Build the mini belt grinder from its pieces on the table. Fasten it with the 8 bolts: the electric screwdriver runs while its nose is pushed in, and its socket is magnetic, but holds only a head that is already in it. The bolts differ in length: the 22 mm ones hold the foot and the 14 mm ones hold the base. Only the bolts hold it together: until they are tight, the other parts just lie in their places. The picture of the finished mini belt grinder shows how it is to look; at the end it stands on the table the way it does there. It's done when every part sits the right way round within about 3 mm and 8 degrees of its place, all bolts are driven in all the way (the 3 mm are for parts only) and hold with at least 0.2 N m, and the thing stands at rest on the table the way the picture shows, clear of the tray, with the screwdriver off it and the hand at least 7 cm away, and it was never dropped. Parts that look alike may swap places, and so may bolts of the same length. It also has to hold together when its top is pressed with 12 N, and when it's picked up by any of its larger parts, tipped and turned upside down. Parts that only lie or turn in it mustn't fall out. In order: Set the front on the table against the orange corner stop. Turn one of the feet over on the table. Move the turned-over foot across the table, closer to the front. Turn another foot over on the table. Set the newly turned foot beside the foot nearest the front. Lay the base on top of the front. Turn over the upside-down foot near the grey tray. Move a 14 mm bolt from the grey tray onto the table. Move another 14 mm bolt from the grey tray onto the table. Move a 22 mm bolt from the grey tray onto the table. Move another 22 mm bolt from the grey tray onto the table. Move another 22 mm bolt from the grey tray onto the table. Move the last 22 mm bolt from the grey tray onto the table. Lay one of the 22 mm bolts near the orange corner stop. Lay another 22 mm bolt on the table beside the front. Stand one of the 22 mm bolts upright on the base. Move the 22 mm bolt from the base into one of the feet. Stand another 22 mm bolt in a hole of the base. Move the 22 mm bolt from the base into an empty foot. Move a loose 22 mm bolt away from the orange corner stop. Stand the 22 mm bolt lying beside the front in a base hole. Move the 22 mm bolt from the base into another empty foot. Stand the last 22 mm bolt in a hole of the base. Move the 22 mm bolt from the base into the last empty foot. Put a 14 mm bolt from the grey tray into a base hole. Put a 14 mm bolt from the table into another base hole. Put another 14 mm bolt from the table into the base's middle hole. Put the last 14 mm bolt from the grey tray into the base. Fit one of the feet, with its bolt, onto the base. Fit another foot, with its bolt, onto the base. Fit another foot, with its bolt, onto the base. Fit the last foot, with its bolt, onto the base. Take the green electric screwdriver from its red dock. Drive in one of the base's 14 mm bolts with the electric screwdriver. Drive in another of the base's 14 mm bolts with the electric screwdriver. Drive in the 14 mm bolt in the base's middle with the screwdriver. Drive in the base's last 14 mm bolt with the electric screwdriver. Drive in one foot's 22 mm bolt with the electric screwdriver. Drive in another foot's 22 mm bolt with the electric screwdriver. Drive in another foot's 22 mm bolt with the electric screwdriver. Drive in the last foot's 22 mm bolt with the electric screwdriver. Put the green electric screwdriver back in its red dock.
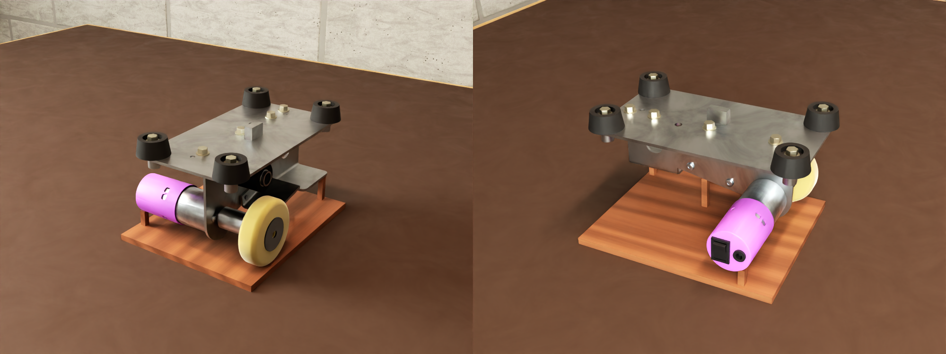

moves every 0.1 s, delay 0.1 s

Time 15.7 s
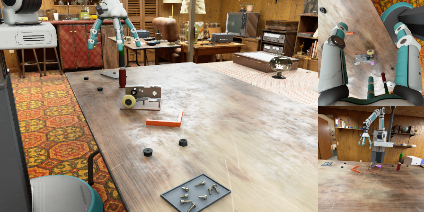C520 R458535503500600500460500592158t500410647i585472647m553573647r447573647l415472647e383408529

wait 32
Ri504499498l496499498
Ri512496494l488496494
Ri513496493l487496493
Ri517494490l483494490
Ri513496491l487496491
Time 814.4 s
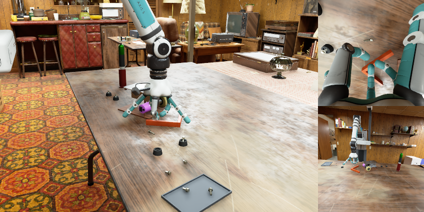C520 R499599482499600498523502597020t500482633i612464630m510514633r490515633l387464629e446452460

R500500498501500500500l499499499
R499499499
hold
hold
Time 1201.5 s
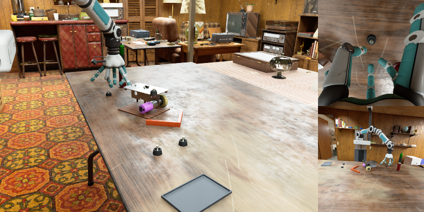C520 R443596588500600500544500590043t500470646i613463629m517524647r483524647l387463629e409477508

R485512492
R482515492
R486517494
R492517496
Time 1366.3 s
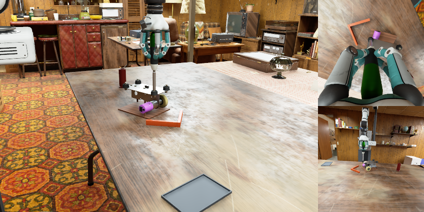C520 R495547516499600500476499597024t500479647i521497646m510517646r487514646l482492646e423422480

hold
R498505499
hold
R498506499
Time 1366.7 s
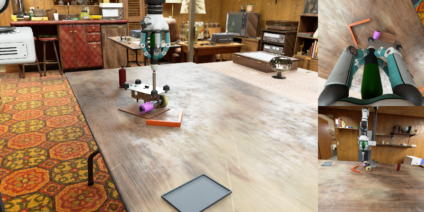C520 R495547516499600500476500597024t500479647i521497646m510517646r487514646l482492646e423422480

Ri475502486
R498505498
Rl521512486
Rr517482485
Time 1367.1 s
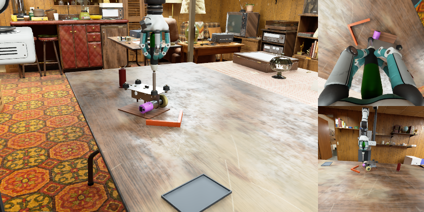C520 R495547516499600500476500597024t500478647i521497646m510517646r488514646l482492646e423422480

hold
hold
R498504499
hold
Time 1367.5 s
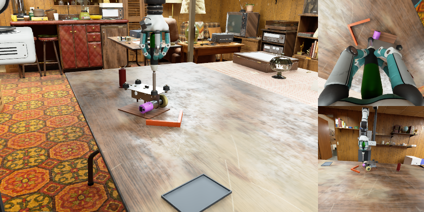C520 R495547516499600500476499597024t500479647i521497646m510517646r488514646l482492646e423422480

R498504499
R498505499
hold
hold
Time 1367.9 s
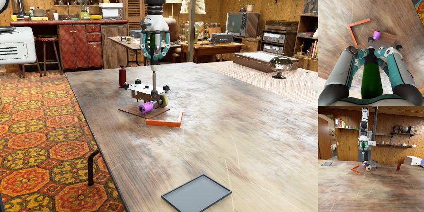C520 R495548516499600500476500597024t500478647i521497646m510517646r488514646l482492646e423422480

R498505498
hold
R498505499
hold
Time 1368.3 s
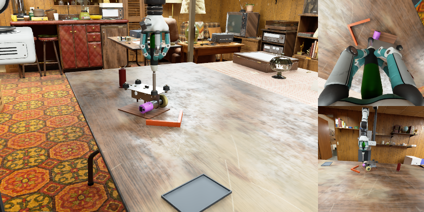C520 R495548516499600500476500597024t500479647i521497646m510517646r488514646l482492646e423422480

R498505499
hold
hold
hold
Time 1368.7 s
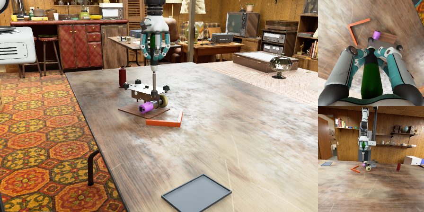C520 R495548516499600500476500597024t500478647i521497646m510517646r488514646l482492646e423422481

Ri474502485
hold
hold
Ri474504485l522509486
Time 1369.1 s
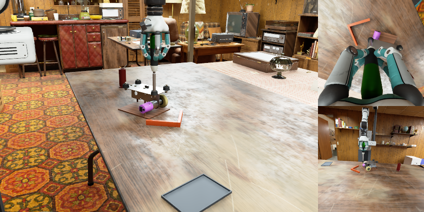C520 R495548516499600500476500597024t500478647i522496646m512516646r489515646l482493646e423422481

R498505499i480517486m478489487r505475486l524493487
Ri486525487m473495488r497472487l524482488
Ri486527487m472496488r496471487l525480488
R500505499l529483486
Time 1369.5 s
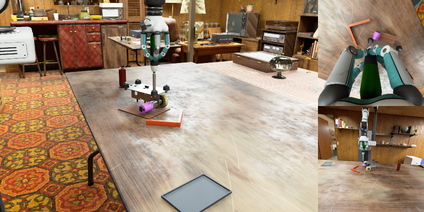C520 R494548516499600500475500597024t500478647i515487645m516509645r496519646l479503645e423422481

Ri484522486r505473484
Ri484513488m483489488r510475484l531494484
Rt500520489i488501494m487488490r512477484
Ri491494497m490488490r512477484l531496483
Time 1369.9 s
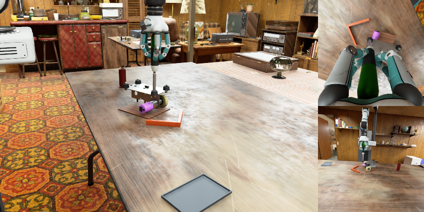C520 R494548516498600501476499597024t500477647i516507642m506515645r486514646l477493647e424423481

Ri491493497m490488491l531497483
Ri490492497m490489491
Ri489492497r511477485
Ri489491497m489490492
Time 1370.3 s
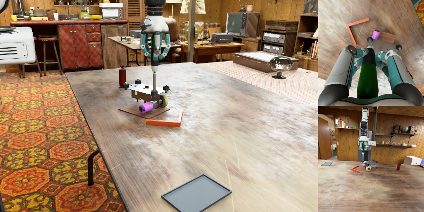C520 R494548516498600501476499597023t500476648i516506642m506515644r487514646l477493647e424422481

Rt499522488i489491497m489491492l531498482
Rt499522488i489490497r510478485
Rt499522488i489489497m490492493
R499505498t499522488i490488498m490493493
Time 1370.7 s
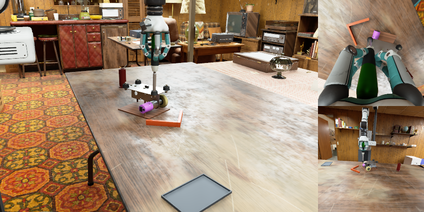C520 R494548516498600501476498597023t500476648i516505643m506515644r488514646l477493647e424422480

R499504497t499522488i490487498m490493494
R499500497t499522488i490486498m491494494l532499482
R499496497t499523488i490486498
R498493498t499523488i489486498m494495496r509479486
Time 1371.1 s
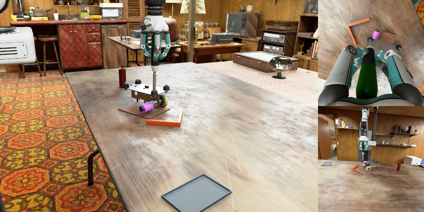C520 R494548516498600501476499597023t500475648i516504643m505515644r488513646l477493647e423422480

R498491498t499524487m496495497
R499487499t499525486i488487496m498496498r507480487l532499481
R500487500t499525486i487488495m499496498
Rt499525486i487489495
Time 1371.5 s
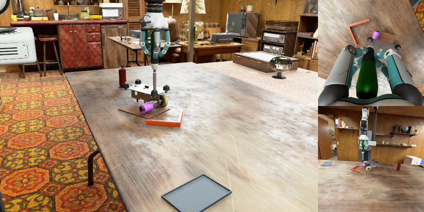C520 R494545516498600501476499597022t500473649i517501645m503514644r489512646l478493647e421421479

Rt499526486m499497499r506481488
Rt498526486
Rt498526485i486490495m499497499
Rt498526486m500497499
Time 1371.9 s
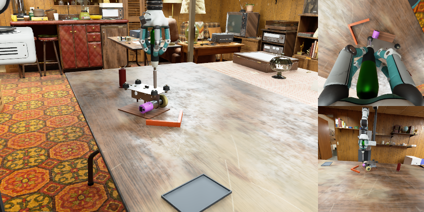C520 R494543516499600500476499597022t500473649i518500645m505514644r490511645l478492647e421421479

Rt498526486r505482489
Rt498526486i485490495
Rt499526485i485490494l531500481
Rt499526485m500497499
Rt499526485m501497499
Rt499526485i484490494
Rt499526486
Rt499526486m501498500
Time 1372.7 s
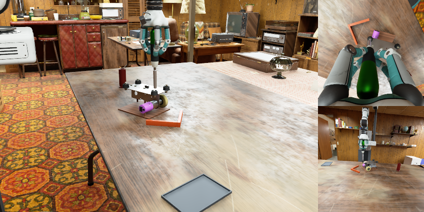C520 R494543516499600500476499597022t500473648i518500645m506513644r490511645l479493647e421421479

Rt499526486
Rt499527486r504483490
Rt499527485
Rt499526485i483490493m501497499
Rt499526485
Rt499527486
Rt499527486
Rt499527486
Rt499527485m501497499
Rt499527485
Rt499527485
Rt499527485
Rt499527485m501496499
Rt499527485
Rt499527485
Rt499527485
Rt499527485i482491492
Rt499527485
Rt499527485r503484490
Rt499527485
Rt499527485
Rt499527486r503484491
Rt499527486
Rt499527486
Rt499527486
Rt499527485
Rt499527485
Rt499527485
Rt499527485
Rt499527485
Rt499527485
R502497502t499527485
R506496507t499527485
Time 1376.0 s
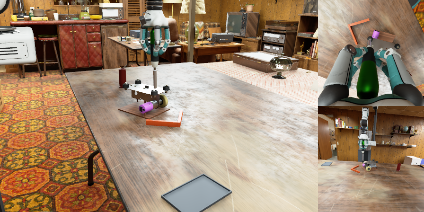C520 R494543516499600500476499597022t500473648i518500645m507513644r490511645l479493647e421421479

R511496516499500500500t499527485
R517495524498500501500t499527485
R520495529t499527485
R520496529499500500500t499527485
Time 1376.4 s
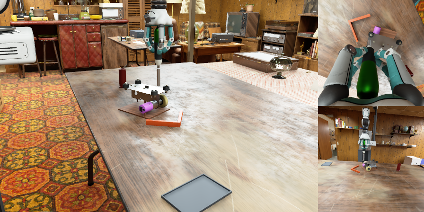C520 R499542523498600499476501597022t500473648i518500645m507513644r490511645l479493647e425424483

R517497524499500500500t499527485
R513497517499500500500t499527485
R507497508t499527485
R502497501500500500500t499527485
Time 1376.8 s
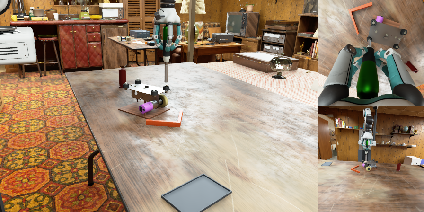C520 R506542534497600497476502597022t500473648i518500645m507513644r490511645l479493647e430431490

Rt499527485
Rt499527485
R500499499t499527485
Rt499527485
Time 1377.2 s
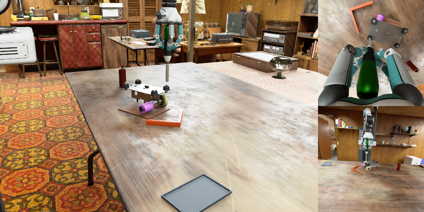C520 R507541535497600497476503597022t500473648i518500645m507513644r490511645l479493647e431432490

Rt499527485
Rt499527485
Rt499527485
Rt499527485
Rt499527485
Rt499527485
Rt499527485m501496499
Rt499527485
Rt499527485
Rt499527485
Rt499527486
Rt499527486
R498499498t499527485
R496502496t499527485
R496505495t499527485
R498505496t499527486
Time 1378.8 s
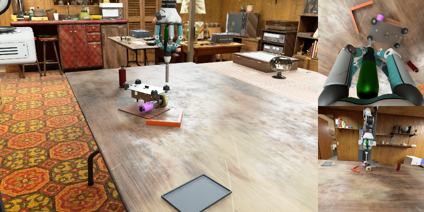C520 R507542534497600497476502597022t500473648i518500645m507513645r490511645l479493647e431432490

R499503498t499527486
R499502499t499527486
R499501499t499527486
R499501498t499527486
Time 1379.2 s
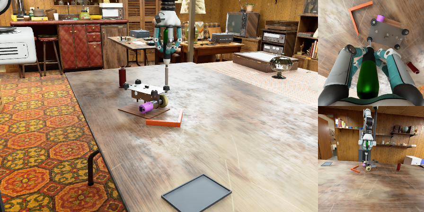C520 R506544534497600497476502597022t500473648i518500645m507513645r490511645l479493647e431432490

R499500497t499527486
Rt499527485
Rt499527485
Rt499527486
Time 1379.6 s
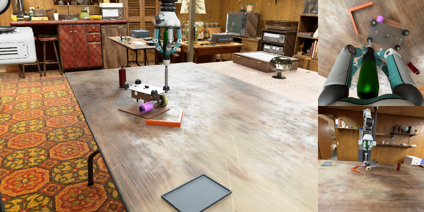C520 R506545533497600496476503597022t500473648i518500645m507513645r490511645l479493647e431432490

Rt499527486r503485492
Rt499527486
R499500499t499527486
R499503499t499527486
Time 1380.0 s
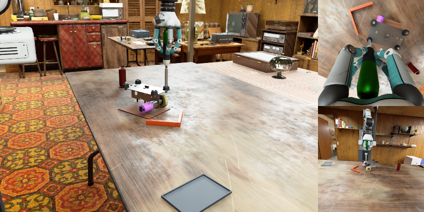C520 R506545533497600496476503597022t500473648i518500645m507513645r490511645l479493647e431432490

R499504499t499527485
R500504499t499527485
R499504499t499527485
R499505498t499527486
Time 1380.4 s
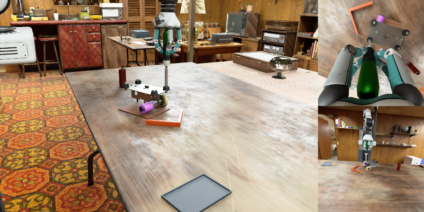C520 R506546533497600496476503597022t500473648i518500645m507513645r490511645l479493647e432432490

Rt499527486
R499504498t499527485
R499505499t499527485
Rt499527485
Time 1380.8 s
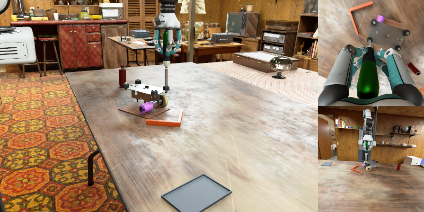C520 R506546533497600496476503597022t500473648i518500645m507513645r490511645l479493646e432433490

Rt499527485l530500482
R499505498t499527485
Rt499527485
R499505498t499527485
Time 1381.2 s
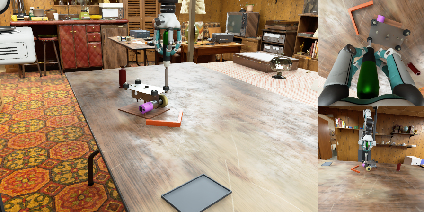C520 R506547534497600496476503597022t500473648i518500644m507513645r490511645l479493646e432433491

Rt499527485
Rt499527485
R498505498t499527485
Rt499527485
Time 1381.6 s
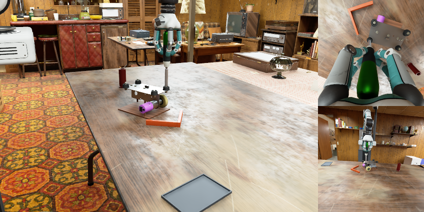C520 R506547533497600496476503597022t500473648i518500644m507513645r490511645l479493646e432433491

R499505499t499527485
R499505499t499527485
Rt499527485
Rt499527485
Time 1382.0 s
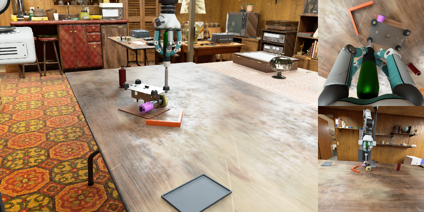C520 R506547534497600496476503597022t500473648i518500644m507513645r490511645l479493646e432433491

R499505498t499527485r503484491
Rt499527485
Rt499527485
R498505498t499527485
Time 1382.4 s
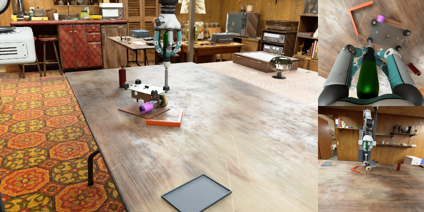C520 R506547533497600496476503597022t500473648i518500644m507513645r490511645l479493646e432433491

Rt499527485
R499505499t499527485
R499505499t499527485l530499482
Rt499527485
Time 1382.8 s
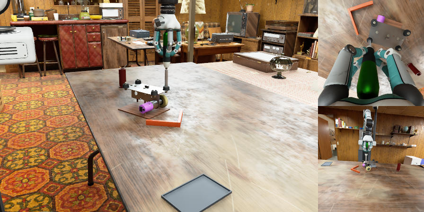C520 R506548533497600496476503597022t500473648i518500644m507513645r490511645l479493646e432433491

Rt499527485
R499505498t499527485
Rt499527485
R499505498t499527485
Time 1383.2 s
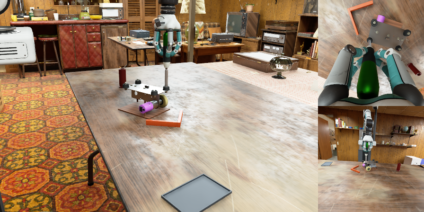C520 R506548534497600496476503597022t500473648i518500644m507513645r490511645l479493646e432433491

Rt499527485
R498505498t499527485
Rt499527485
R499505499t499527485
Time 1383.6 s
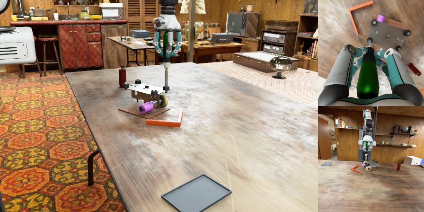C520 R506548533497600496476503597022t500473648i518500644m507513645r490511645l479493646e433433491

R499505499t499527485
Rt499527485i479494491m497498498r501484492l529496483
R497506498t499527485i476497489m492499497r502486492l527493484
Ri477495490r504487493
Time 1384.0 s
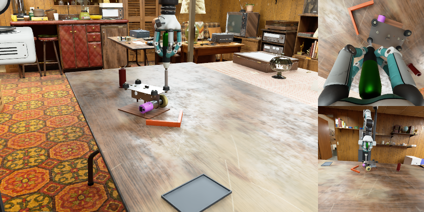C520 R506548533497600496475503597023t500473648i521498645m511512645r490510645l482496645e433434491

Ri477494490m495497498
R499505499t499527485m496497498r505488493
hold
Ri477493490
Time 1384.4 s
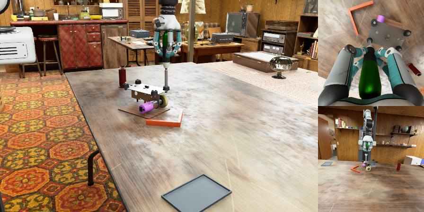C520 R506548533497600496476503597023t500473648i521499645m509513645r489509645l481495646e433434491

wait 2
Rt499527485
Rt499527485
Rt499527485m495497498r506489493
Rt499527485
Rt499527485
R498504498t499527485l527495484
R498500498
R499497498i477493489
